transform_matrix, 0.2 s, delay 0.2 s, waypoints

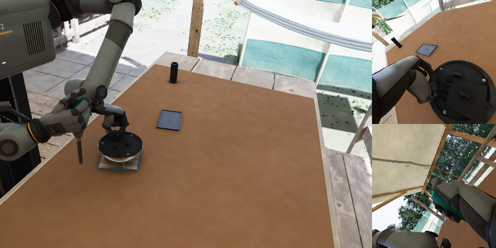R 520 -105 1083, -3 95 31, 98 -3 19, 0, tips 69 94 78, 24 36 85, 6 25 70, -12 22 62. L 464 69 831, 18 -5 -98, -15 -99 3, 0, tips 17 -39 107, 24 -50 109, 6 -44 65, -13 -42 58. Base. Camera 1046 -617 1478, -35 76 -55, 87 48 10
right matrix: -0.190 0.981 -0.029 0.520 -0.307 -0.032 0.951 -0.105 0.933 0.190 0.307 1.083; gripper: 0.000; thumb: 0.069 0.094 0.078; index: 0.024 0.036 0.085; middle: 0.006 0.025 0.070; ring: -0.012 0.022 0.062
left matrix: 0.972 -0.151 0.182 0.464 -0.143 -0.988 -0.055 0.069 0.189 0.027 -0.982 0.831; gripper: 0.000; thumb: 0.017 -0.039 0.107; index: 0.024 -0.050 0.109; middle: 0.006 -0.044 0.065; ring: -0.013 -0.042 0.058
base: 0.000 0.000 0.000

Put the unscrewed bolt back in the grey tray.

right matrix: -0.191 0.981 -0.029 0.519 -0.301 -0.031 0.953 -0.105 0.934 0.191 0.302 1.083; thumb: 0.065 0.096 0.079; index: 0.024 0.034 0.079; middle: 0.006 0.026 0.065; ring: -0.012 0.024 0.057
left matrix: 0.972 -0.152 0.179 0.459 -0.143 -0.988 -0.063 0.078 0.187 0.036 -0.982 0.851; thumb: 0.018 -0.041 0.106; index: 0.024 -0.047 0.106
